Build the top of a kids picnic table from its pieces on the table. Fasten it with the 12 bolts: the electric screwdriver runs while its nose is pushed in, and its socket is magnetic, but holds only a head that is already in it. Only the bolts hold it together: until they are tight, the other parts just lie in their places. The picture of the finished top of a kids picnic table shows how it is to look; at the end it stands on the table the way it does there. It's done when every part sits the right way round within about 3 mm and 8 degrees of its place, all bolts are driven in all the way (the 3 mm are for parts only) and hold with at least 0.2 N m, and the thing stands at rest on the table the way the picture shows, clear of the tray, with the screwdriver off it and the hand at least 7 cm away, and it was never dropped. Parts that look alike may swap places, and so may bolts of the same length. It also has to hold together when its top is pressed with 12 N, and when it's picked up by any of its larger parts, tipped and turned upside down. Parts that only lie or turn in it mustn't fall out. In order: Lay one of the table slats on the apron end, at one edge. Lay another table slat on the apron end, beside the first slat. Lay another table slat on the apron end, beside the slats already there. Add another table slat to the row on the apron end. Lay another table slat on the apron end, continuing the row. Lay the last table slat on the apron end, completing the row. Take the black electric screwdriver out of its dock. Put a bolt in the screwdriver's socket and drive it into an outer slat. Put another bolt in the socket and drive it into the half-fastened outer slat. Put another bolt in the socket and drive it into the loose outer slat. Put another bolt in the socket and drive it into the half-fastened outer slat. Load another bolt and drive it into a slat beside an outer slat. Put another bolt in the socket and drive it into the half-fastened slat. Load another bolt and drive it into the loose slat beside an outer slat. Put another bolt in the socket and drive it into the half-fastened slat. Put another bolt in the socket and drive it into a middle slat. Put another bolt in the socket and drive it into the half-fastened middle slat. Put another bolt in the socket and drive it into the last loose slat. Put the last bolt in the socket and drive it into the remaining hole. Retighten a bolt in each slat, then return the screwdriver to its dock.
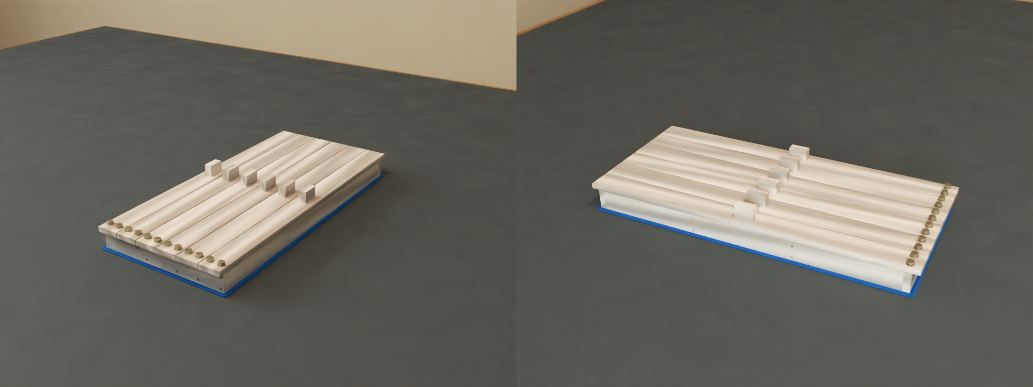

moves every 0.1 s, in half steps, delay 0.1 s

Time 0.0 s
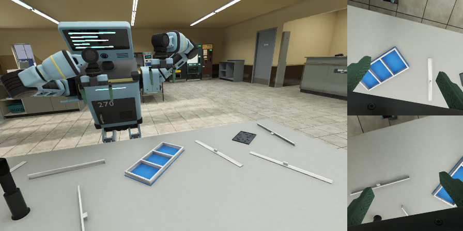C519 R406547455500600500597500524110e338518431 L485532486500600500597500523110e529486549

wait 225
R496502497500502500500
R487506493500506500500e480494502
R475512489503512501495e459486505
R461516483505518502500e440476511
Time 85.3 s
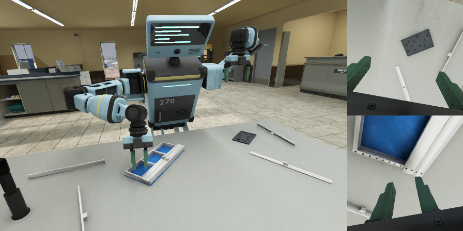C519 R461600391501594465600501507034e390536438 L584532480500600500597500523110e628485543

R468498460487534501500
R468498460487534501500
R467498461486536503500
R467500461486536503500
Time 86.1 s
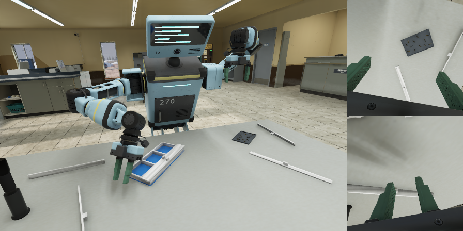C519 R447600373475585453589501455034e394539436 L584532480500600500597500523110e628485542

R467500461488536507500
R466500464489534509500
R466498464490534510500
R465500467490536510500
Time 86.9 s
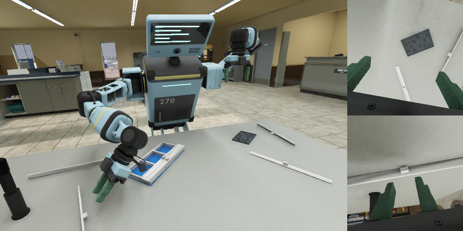C519 R432602358443573463555501417034e409542429 L584532480500600500597500523110e628485542

R495526496
R498514501
R500504500
hold
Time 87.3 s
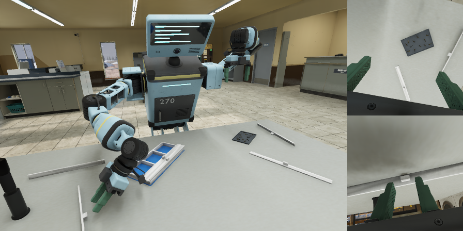C519 R431608356439571465550500414034e413546428 L584532480500600500597500523110e628485542

hold
hold
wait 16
R494504497
R487512493
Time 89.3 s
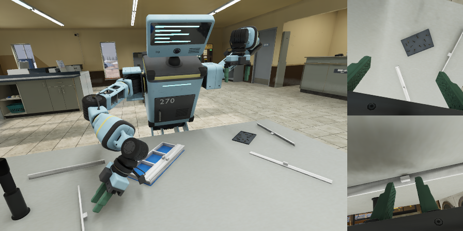C519 R431608356439571464551500414034e413546428 L584532480500600500597500523110e628485542

R481520490
R477522488500502500500
R480518488
R487514493
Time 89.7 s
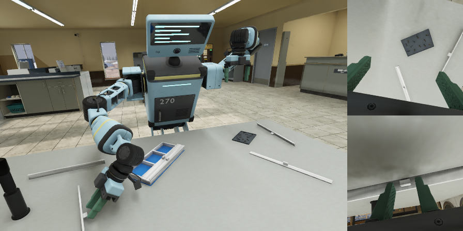C519 R426612354439571465550500413034e413547429 L584532480500600500597500523110e628485542

R493510495
R493508495
hold
hold
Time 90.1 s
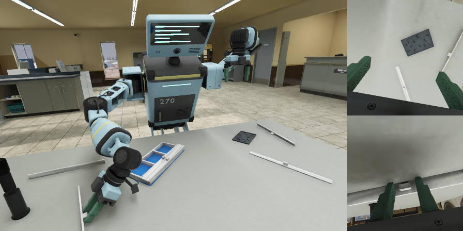C519 R424614353439571465550500413034e413549429 L584532480500600500597500523110e628485542

R500500500500500500466
hold
hold
hold
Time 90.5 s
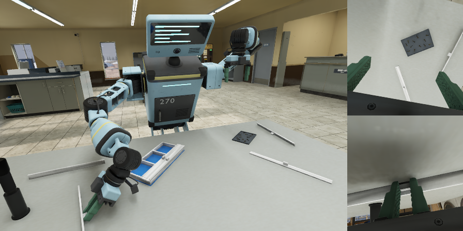C519 R424614353439571465550500413017e413549429 L584532480500600500597500523110e628485542

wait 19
R500492500
R500480500
R500460500
R500444500
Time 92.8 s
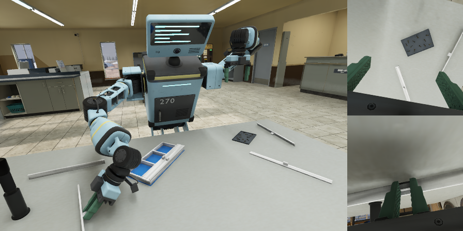C519 R424612353439571465550500413017e412548429 L584532479500600500597500523110e628485542

R500430500
R500424500
R501426502
R501436502
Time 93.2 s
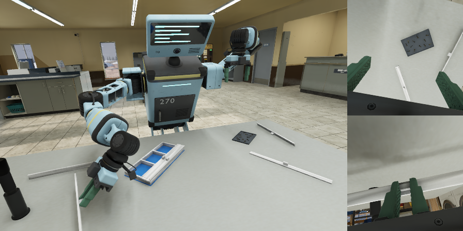C519 R424598353439571465550500413017e409541429 L584532480500600500597500523110e628485542

R500454500
R500472500
R499486498
hold
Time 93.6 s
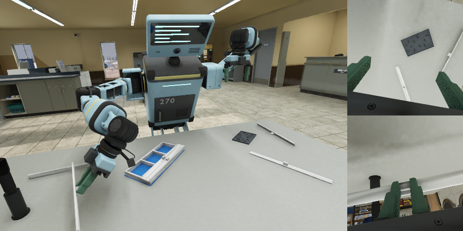C519 R425588353439571465550500413017e408536429 L584532480500600500597500523110e628485542

hold
hold
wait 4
B498498500
B491493500
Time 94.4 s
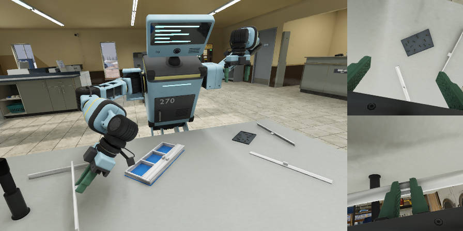C519 R424587353439571465550500413017e408536429 L584532480500600500597500523110e628485542

B482486500
B473479500
B465473500
B460469500
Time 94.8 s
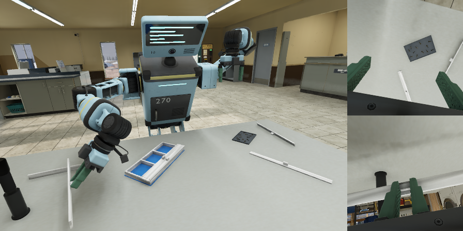C519 R416587359439571465550500413017e401536435 L575532486500600500597500523110e621485548

B458468499
B457467499
B460469500
B465473500
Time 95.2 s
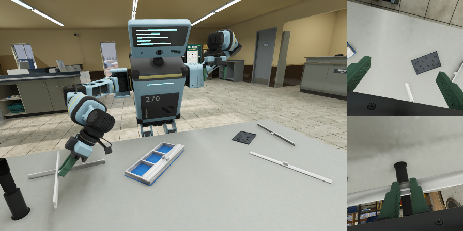C519 R397587374439571465550500413017e383536449 L557532501500600500597500523110e603485562

B471478500
B479484500
B489491500
hold
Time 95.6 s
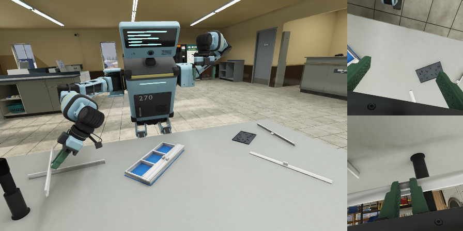C519 R386587384439571465550500413017e370536459 L545531510500600500597500523110e590485572

hold
hold
hold
hold
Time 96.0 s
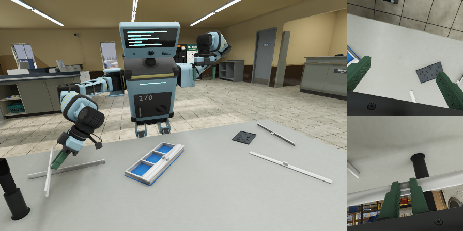C519 R386587383439571465550500413017e369536460 L546532510500600500597500523110e589485573

hold
hold
hold
hold
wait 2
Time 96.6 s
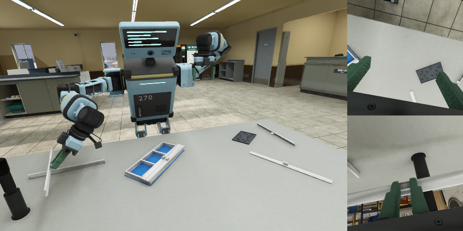C519 R386587383439571465550500413017e369536460 L545532510500600500597500523110e589485573

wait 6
R504500503502502499500
R510502506503504496500
R521504513504506491500
R535506522509512483500
R547508526511516478500
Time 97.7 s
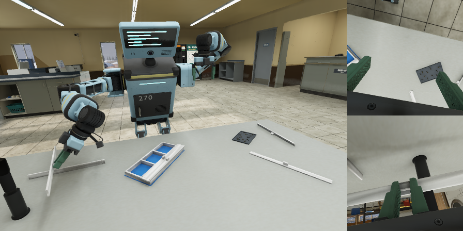C519 R388588385440574468547500412017e370536460 L545532510500600500597500523110e589485573

R556508530511518475500
R560510533512520473500
R560510533511520471500
R560510533509520472500
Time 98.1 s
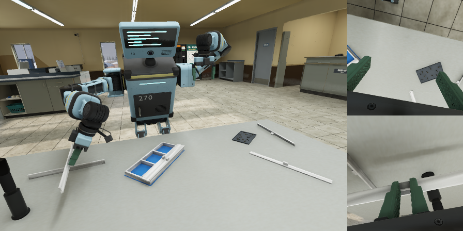C519 R400589391452586482535500406017e374537458 L545532510500600500597500523110e589485573

R562508532509520472500
R563508531508520470500
R562508529507520471500
R562508529504520470500
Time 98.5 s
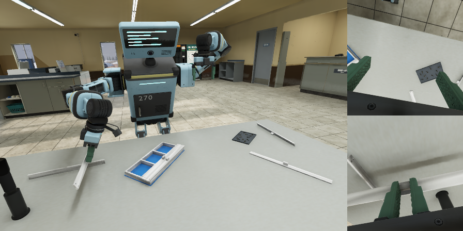C519 R413591398469595494521501402017e377539458 L545532510500600500597500523110e589485573

R562506529504520470500
R562506529504520470500
R564506528501520469500
R564506528500520468500
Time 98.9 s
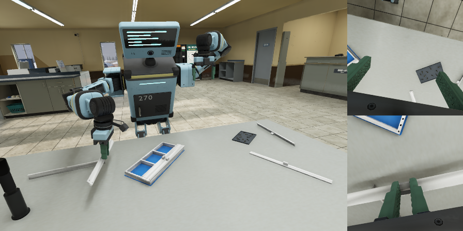C519 R427592405490600500506501400017e376543458 L545532510500600500597500523110e589485573

R561504527498520469500
R561504527499520470500
R561504527498520469500
R563502526497520470500
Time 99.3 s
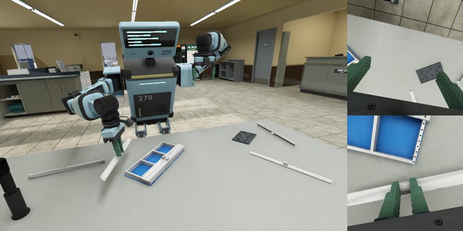C519 R440593411513599500490501400017e374548460 L545532510500600500597500523110e589485573

R562502525495520471500
R561504523492520470500
R561504523492520470500
R562502525492520470500
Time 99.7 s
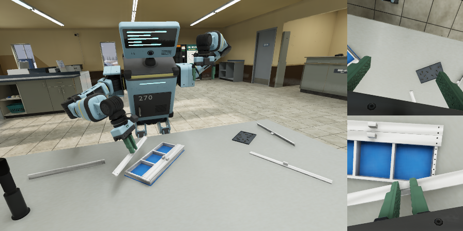C519 R454594416534594492475501403017e371553462 L545532510500600500597500523110e589485573

R561500523491520471500
R559502524489520472500
R558502522487520473500
R556508521488518475500
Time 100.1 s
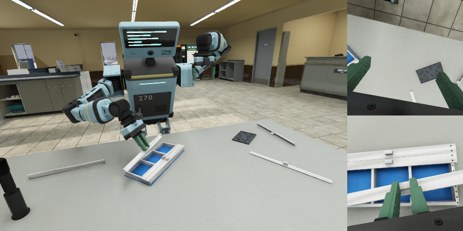C519 R467594421551583480461501408017e369560465 L545532510500600500597500523110e589485573

R549520518487516477500e508536514
R538528515490512483500
R519528510495506491500
R506520503498502497500
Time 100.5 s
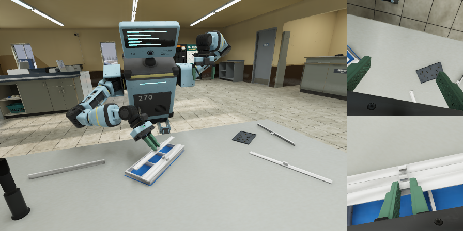C519 R477598425561572466450501413017e371568468 L545532510500600500597500523110e589485573

R500510500
hold
hold
R500500500
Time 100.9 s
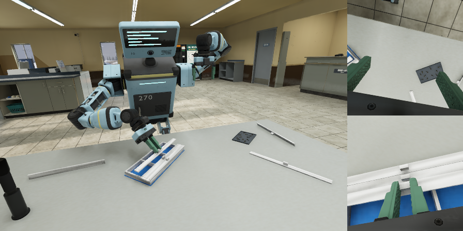C519 R478601426561571465449501414017e371570469 L545532510500600500597500523110e589485573

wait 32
R502510499
R502520499499502498500
R502526499
R501526497
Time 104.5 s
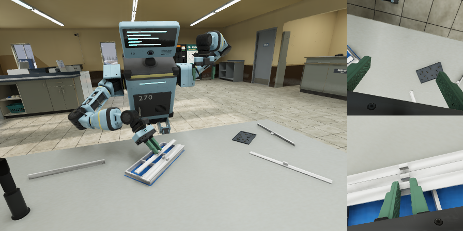C519 R478603426561570464449501414017e371571469 L545532510500600500597500523110e589485573

R501522497
R502514499497500499500
R502508499
R502504499500500500500
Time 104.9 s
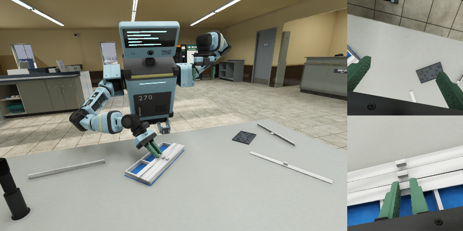C519 R479608425562570464449501414017e372574470 L545532510500600500597500523110e589485573

hold
R502504499
hold
R502506499
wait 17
R503506498
hold
hold
